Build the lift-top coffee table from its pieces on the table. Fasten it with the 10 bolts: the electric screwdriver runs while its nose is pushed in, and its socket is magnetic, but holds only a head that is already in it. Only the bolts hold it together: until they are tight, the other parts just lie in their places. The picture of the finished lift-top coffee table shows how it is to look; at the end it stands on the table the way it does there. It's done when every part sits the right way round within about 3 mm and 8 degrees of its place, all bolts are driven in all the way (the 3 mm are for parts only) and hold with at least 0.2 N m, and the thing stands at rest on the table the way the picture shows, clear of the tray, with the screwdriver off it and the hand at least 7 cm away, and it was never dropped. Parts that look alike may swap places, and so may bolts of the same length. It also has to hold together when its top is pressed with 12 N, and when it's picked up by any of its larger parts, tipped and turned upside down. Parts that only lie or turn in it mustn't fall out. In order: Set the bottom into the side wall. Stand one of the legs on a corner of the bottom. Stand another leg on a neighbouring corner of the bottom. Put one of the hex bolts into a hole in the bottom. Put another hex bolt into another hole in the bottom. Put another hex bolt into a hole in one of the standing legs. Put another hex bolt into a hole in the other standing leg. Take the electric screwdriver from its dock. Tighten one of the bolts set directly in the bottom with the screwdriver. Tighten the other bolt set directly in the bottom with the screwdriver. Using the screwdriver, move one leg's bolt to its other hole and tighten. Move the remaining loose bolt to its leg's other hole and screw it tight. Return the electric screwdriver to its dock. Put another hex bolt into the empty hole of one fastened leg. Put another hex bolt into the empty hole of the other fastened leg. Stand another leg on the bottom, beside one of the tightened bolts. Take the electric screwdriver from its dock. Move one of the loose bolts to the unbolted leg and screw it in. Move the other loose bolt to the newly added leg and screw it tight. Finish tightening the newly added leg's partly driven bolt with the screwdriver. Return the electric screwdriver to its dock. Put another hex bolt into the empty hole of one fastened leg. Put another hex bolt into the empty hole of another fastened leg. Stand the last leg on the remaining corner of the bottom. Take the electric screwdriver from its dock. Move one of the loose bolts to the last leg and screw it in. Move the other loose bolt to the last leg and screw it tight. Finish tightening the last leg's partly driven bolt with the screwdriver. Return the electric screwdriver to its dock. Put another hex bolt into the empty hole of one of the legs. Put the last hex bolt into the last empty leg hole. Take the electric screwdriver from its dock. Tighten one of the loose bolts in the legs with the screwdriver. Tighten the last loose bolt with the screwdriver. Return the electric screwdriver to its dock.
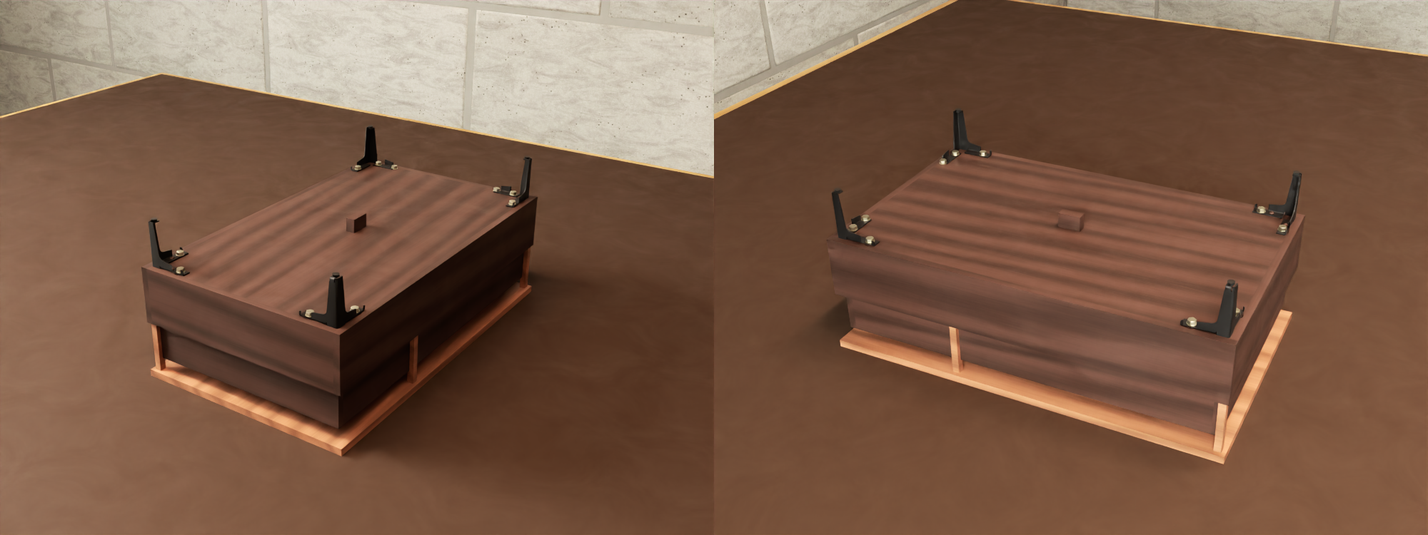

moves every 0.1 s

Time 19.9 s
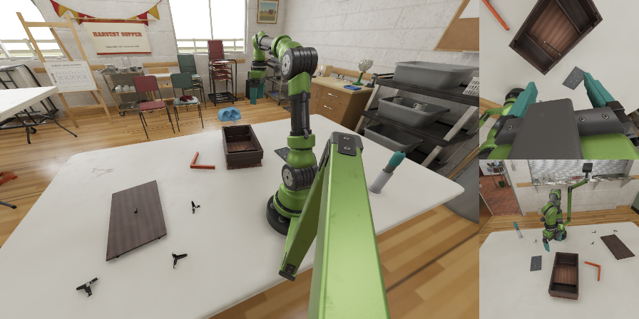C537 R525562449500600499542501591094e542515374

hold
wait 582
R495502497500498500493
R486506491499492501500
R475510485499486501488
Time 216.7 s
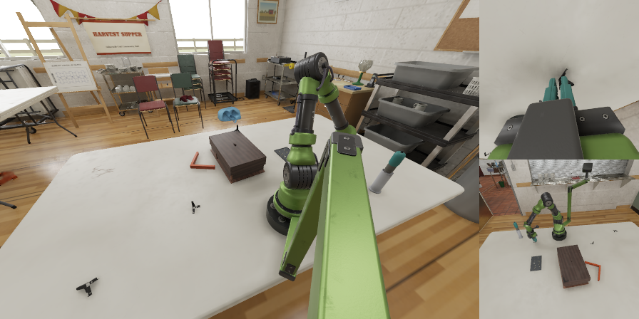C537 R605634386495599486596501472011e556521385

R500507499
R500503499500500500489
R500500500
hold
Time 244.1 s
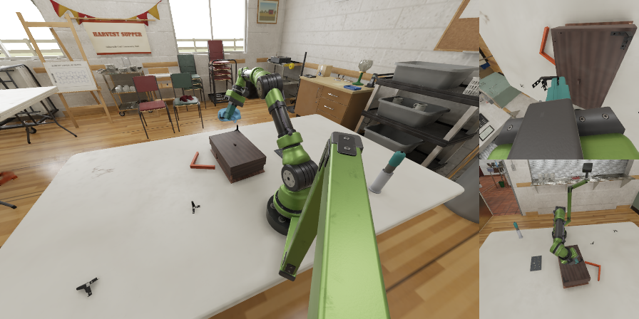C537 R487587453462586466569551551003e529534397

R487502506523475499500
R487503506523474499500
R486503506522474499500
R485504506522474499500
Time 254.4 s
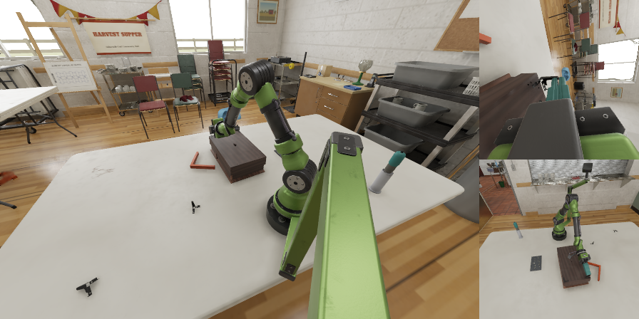C537 R465603461454538580485408535003e514523369

hold
hold
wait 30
R500501500
R500505499501499501500
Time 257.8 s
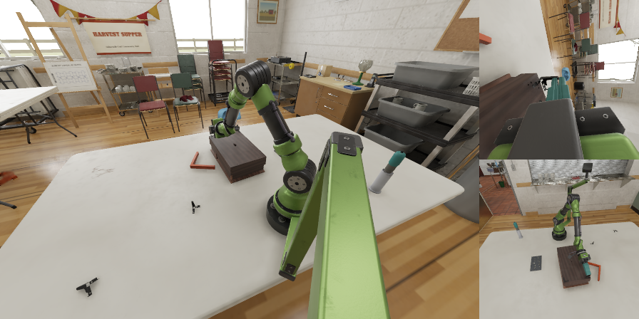C537 R465603461454538580485408535003e513523368

R500509499502499502500
R500509500
R500507500
R500504500
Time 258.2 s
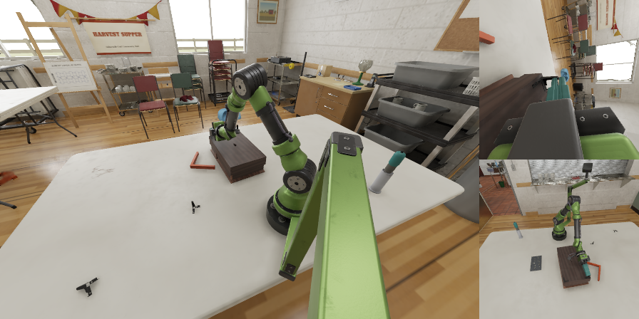C537 R465606461453535581486407533003e511525370

hold
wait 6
R500501500500500500514
R500501500500500500508
R500500500
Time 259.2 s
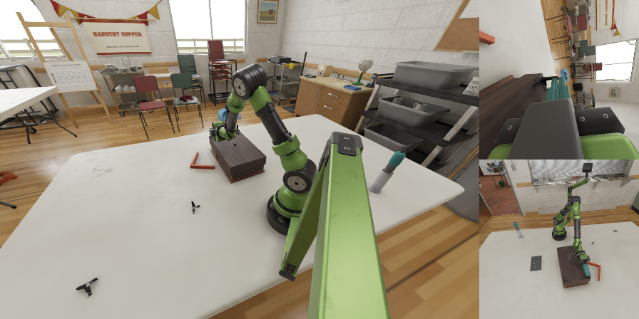C537 R465607461452535581487406533005e510525370

hold
hold
hold
hold
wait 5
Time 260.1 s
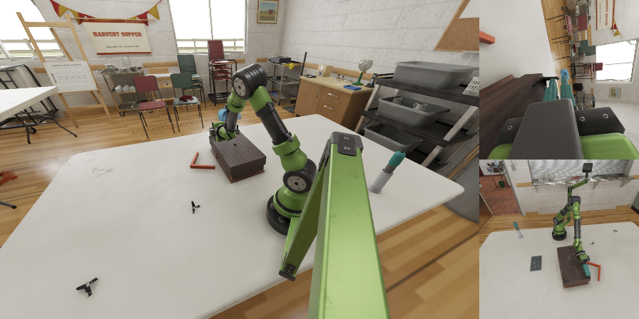C537 R465607461453535581487407533011e510525370

Re496501497
hold
hold
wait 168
R501499499
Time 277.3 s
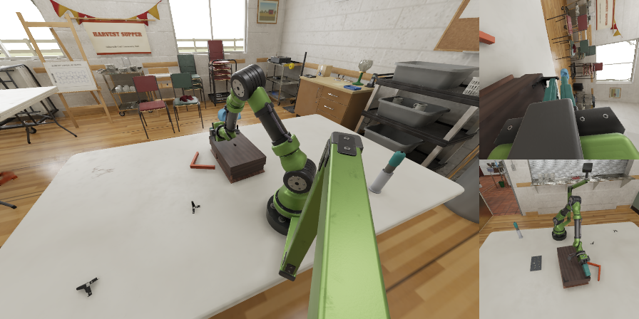C537 R465607461453535581487407533011e510526370

R504494494
R508487490500500499505
R517483495501497497500
R526482503503493495500
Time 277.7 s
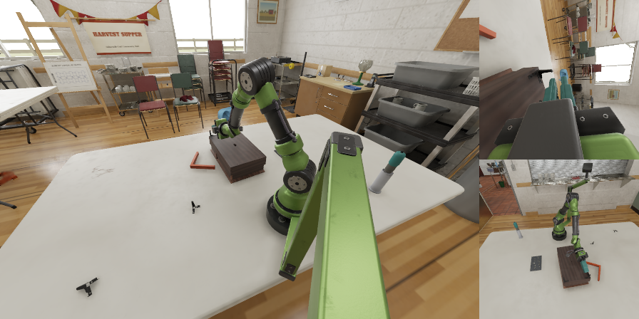C537 R470601458451536580483407531012e515521367

R537488508505490493500
R544495509505487491500
R548501510504486489500
R550504509502487488500
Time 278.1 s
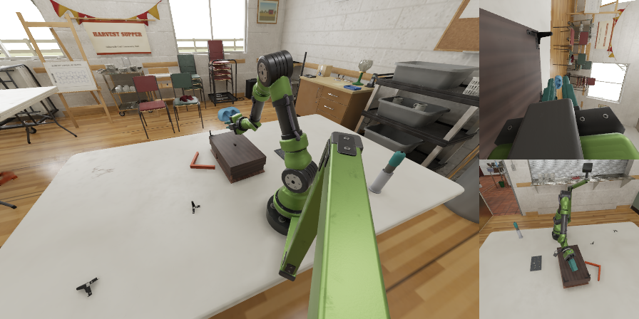C537 R487599462443537573467408522016e527518371

R550506506501487486500
R550508504500487485505
R551510503498488484500
R551511503497489484508
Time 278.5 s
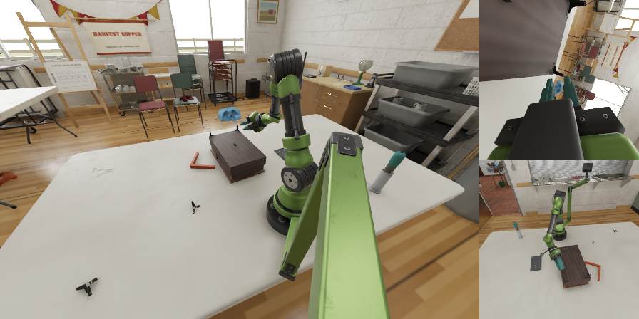C537 R512603464440552561443419513024e535517375

R552514502496490483500
R553517501495491482500
R554517499494492481500
R554517498492493480500
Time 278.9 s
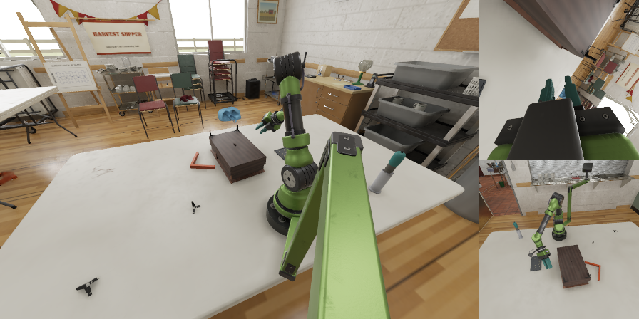C537 R535609464450572548422438510024e538519381

R555518498491494479500
R555520497491495479500
R554521497490496479500e491516521
R551522497489497479500
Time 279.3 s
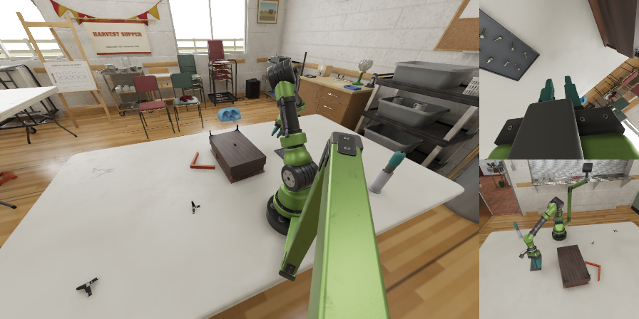C537 R558618463472590533406467511024e536525389

R546524496490497480500
R541525496491498482500
R526526497494499489500
R510525498498500496500
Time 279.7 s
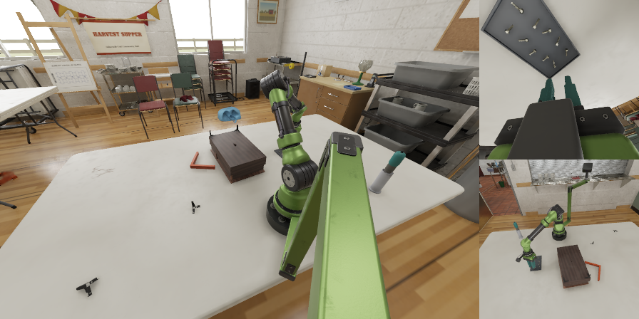C537 R572628461490597522401488511024e533533398

R501515499
R499505500
hold
hold
R500500500
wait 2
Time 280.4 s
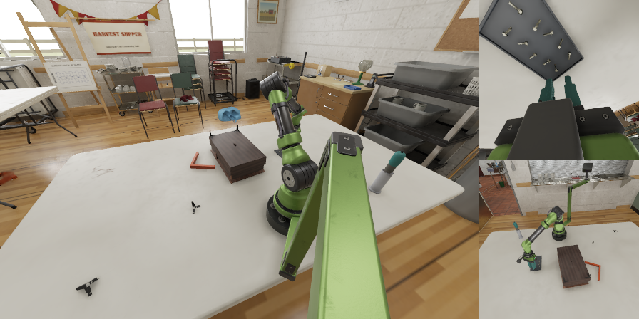C537 R573632461491597522401488511024e533535400

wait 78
R501496500503501500500
R503486499510504501500
R505476497517508501500
R508470495523513501500
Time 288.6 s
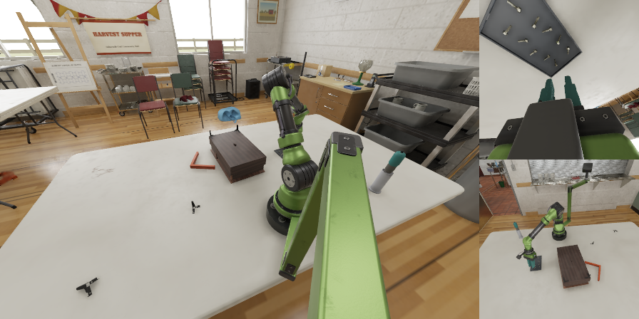C537 R574626460492593536402486515024e534529394

R511471493525517499500
R512478492521518497500
R512483491516519497500
R514487489512523497500e496489477
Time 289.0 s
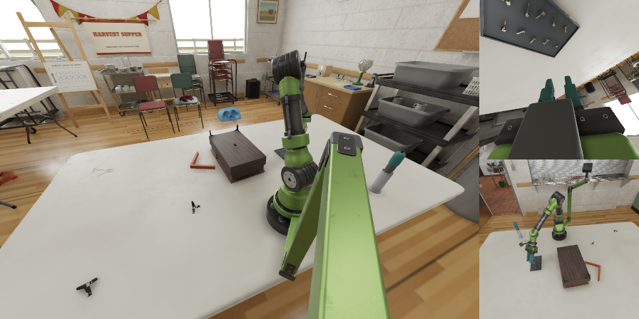C537 R578617458505578562407481532024e537518378

R515491485508528496500
R515497481502532498500
R514504479496533501500
R513511479491531505500
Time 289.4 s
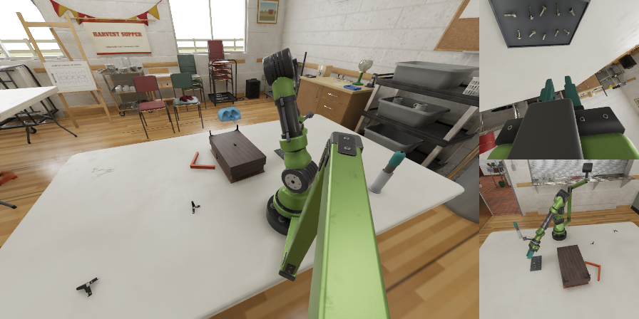C537 R584614450535573559428480567024e530517373

R510515481488526509500e531494503
R508517481486521512500
R504524481485517516500e532502514
R502529482485515519500
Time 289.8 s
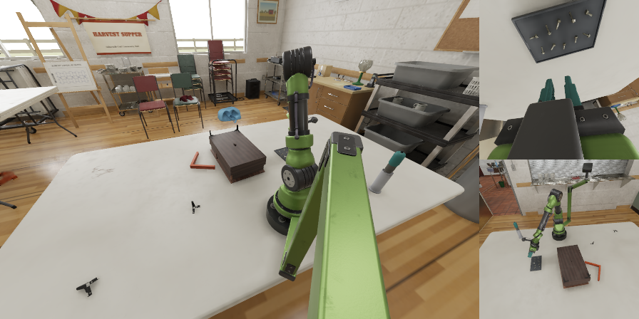C537 R588622441538589526463489592024e543516376

R499529485487512518500e523510522
R499524489491508515500e516510519
R500514495495503509500
hold
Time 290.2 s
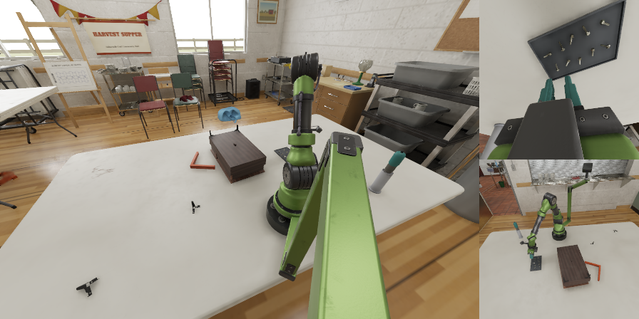C537 R588632436519598509477496597024e551520384

R500500500500500500500
hold
hold
hold
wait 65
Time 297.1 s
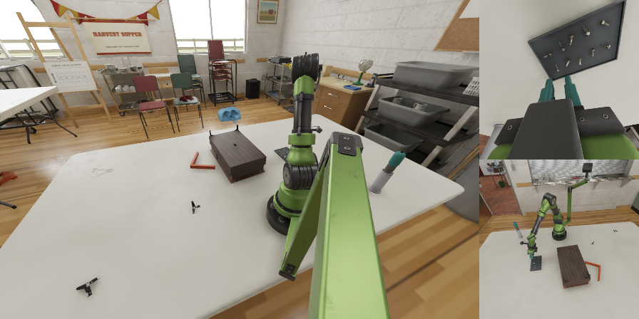C537 R588632436519598509477496597024e551520384

R500502500501499500490
R499505500502497501500
R499509501503495501486
R499510501503494501500
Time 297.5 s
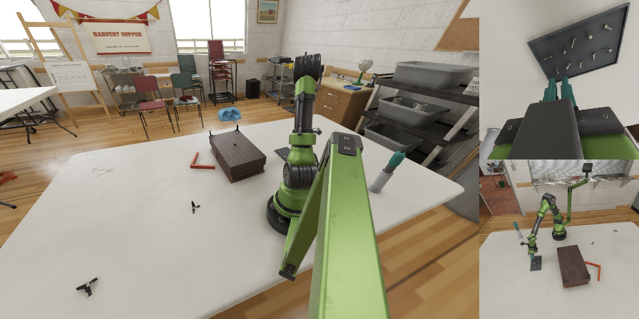C537 R588635437518597513472492596009e553520384

R499510501503495501500
R499509500
R500507500
hold
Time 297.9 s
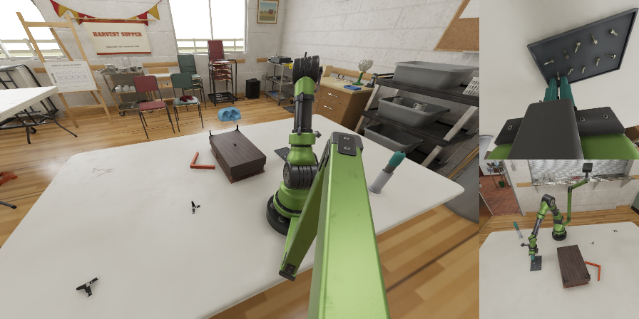C537 R587639437517597516468490594009e553521386

R500501500
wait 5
R500500500500500500491
hold
hold
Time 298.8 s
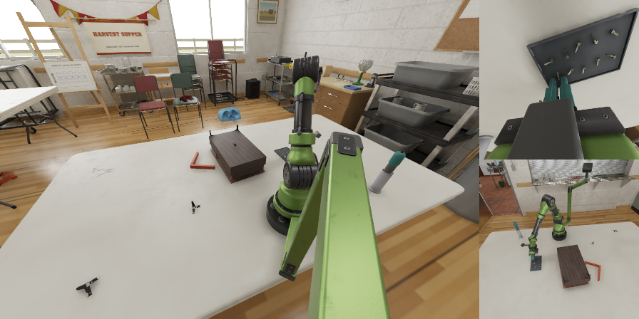C537 R587639437517597516468490594006e553521387

hold
hold
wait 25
R500494500e494498498
R499483500
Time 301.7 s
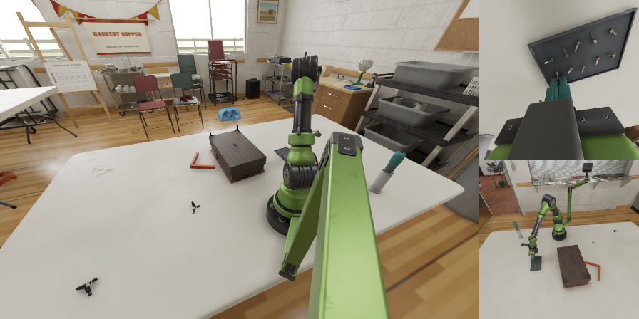C537 R587637437517597516468490594006e552521386

R493474499497498500500
R483470495492496500500
R473468491487494498500
R467467489483492497500
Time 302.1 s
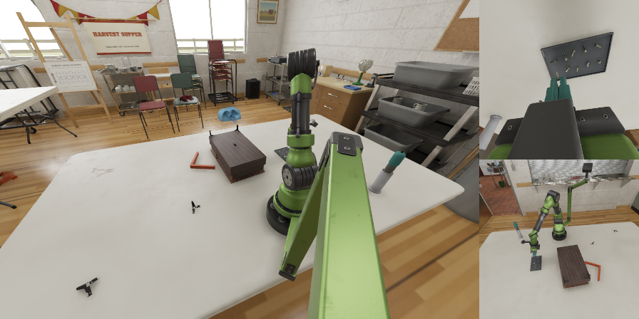C537 R581625435517598507463500593006e546517378

R464468487482491495500
R462470486481491491500
R461472485482492487500
R460474484484492484500
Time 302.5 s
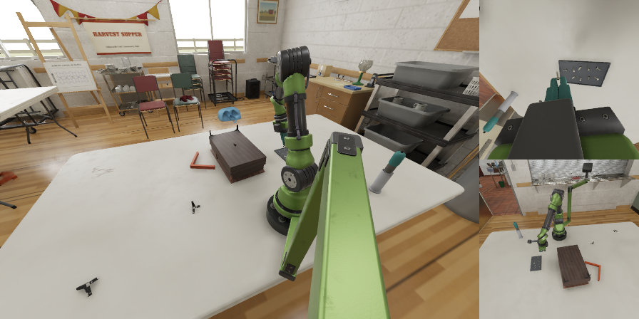C537 R565612429530594484454529584006e538515373

R458475484487492480500
R457476484491492477500
R457478484495491474500
R457481483499491473500
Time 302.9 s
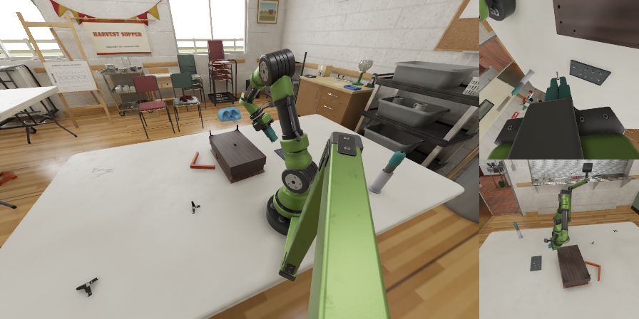C537 R544600421565573479460556572006e527517370

R456484482505490472500
R456486482511489472500e460513482
R457489483516488473500
R459493484520487475500
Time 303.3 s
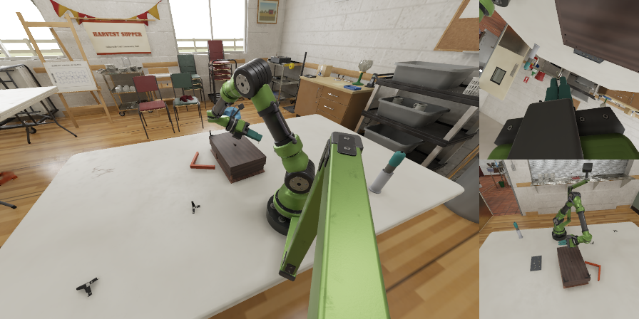C537 R526594414590543503471556577006e512522362

R460496483523486479500
R462499482526486484500
R463502482528485488500
R464506482529484492500
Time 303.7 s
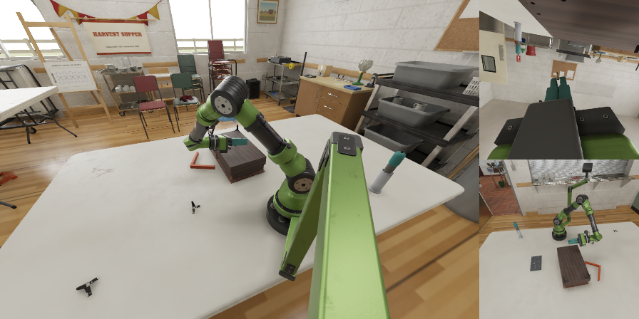C537 R509594406593514535463530588006e498530351

R466510483528484495500
R470516484526485498500
R477520488520488499500
R489523494511494500500
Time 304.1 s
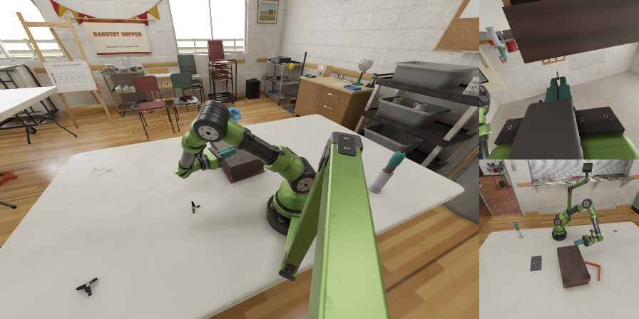C537 R498602400584495554446502584006e488541340

R497520498
R500511500
hold
hold
hold
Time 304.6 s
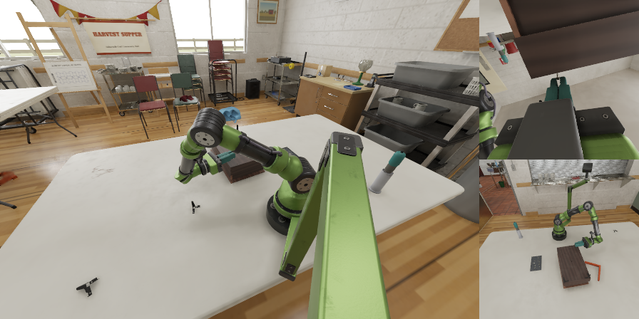C537 R497606400584495554446501584006e485545341

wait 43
R501500499
R504502495
R507504491
R508504489499501499500
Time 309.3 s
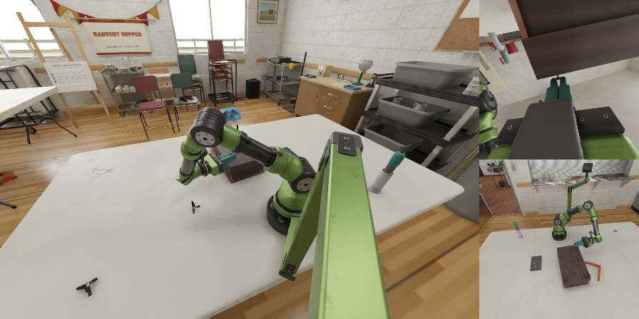C537 R499606398584495554446501584006e485545340

R507504489
R506505492
R504505496
R502503498
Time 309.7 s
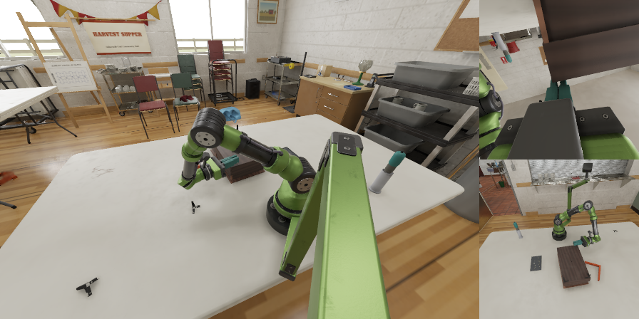C537 R501608395584495554446502584006e485545339

hold
hold
hold
Re499503491
hold
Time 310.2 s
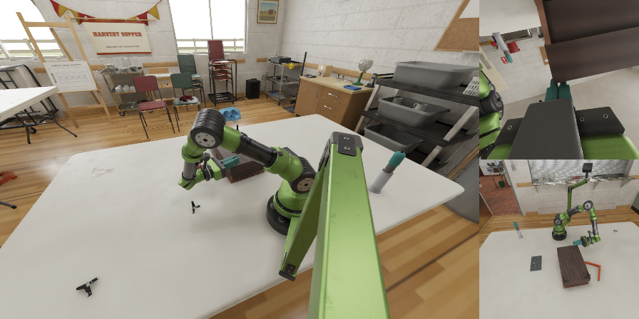C537 R502609395584495553447502585006e485545338

hold
hold
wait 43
R500500500500499501500
R500501500500499502500
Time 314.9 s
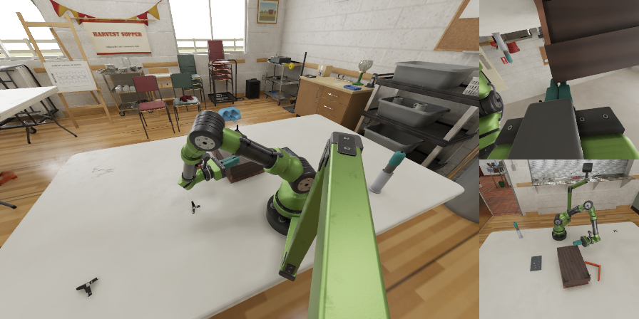C537 R502609395584495554446502584006e485545337

R500502500
R500503500
R500503500
R500503500
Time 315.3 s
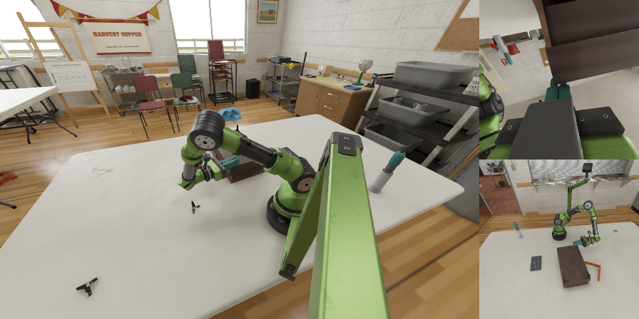C537 R502610395584496554446501584006e485545337

R500504501
R500500500
hold
hold
